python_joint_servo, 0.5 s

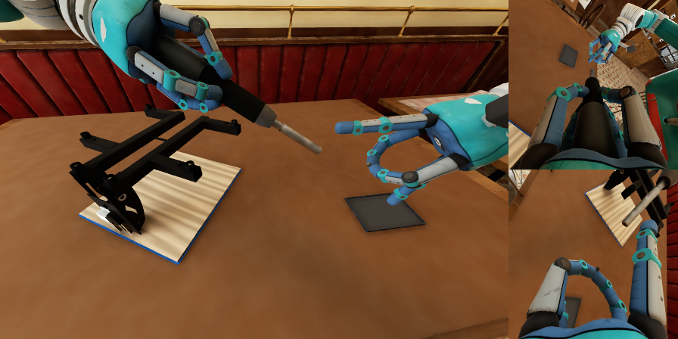R joints 51 60 -68 117 -86 41 -126, 373 -108 959, 0 71 -71, 100 0 0, 0, tips 0 -4 111, 83 0 119, 0 6 111, -82 0 119. L joints 42 65 -50 122 -63 39 -51, 366 107 1061, 0 -89 -45, 0 -45 89, 22, tips 0 17 122, 17 0 123, 0 -18 122, -17 0 123. Torso joints 523. Base. Head 12 42. Camera 158 18 1124, 73 16 -67, 21 -98 0
right.servo_j([0.899, 1.055, -1.182, 2.048, -1.495, 0.718, -2.199])
right.gripper.move(0.000)
right.move_thumb(0.000, -0.004, 0.111)
right.move_index(0.083, 0.000, 0.119)
right.move_middle(0.000, 0.006, 0.111)
right.move_ring(-0.082, 0.000, 0.119)
left.servo_j([0.733, 1.143, -0.866, 2.134, -1.106, 0.687, -0.886])
left.gripper.move(0.022)
left.move_thumb(0.000, 0.017, 0.122)
left.move_index(0.017, 0.000, 0.123)
left.move_middle(0.000, -0.018, 0.122)
left.move_ring(-0.017, 0.000, 0.123)
torso.move(0.523)
base.move(0.000, 0.000, 0.000)
head.move(0.211, 0.733)

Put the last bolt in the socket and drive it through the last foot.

right.move_thumb(0.000, 0.004, 0.105)
right.move_index(0.085, 0.000, 0.117)
right.move_middle(0.000, -0.007, 0.101)
right.move_ring(-0.084, 0.000, 0.118)
left.servo_j([0.748, 1.066, -0.873, 2.114, -1.185, 0.690, -1.024])
left.gripper.move(0.007)
left.move_thumb(0.001, -0.009, 0.103)
left.move_index(-0.025, -0.007, 0.086)
left.move_middle(0.003, 0.021, 0.089)
left.move_ring(0.022, -0.007, 0.090)
head.move(0.213, 0.732)
